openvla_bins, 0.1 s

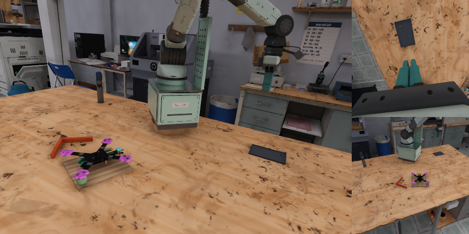R 359 -116 813, -4 94 34, -49 28 -82, 6. Camera 1220, 7 -93 -37

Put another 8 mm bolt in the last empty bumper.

118 119 116 123 132 127 0
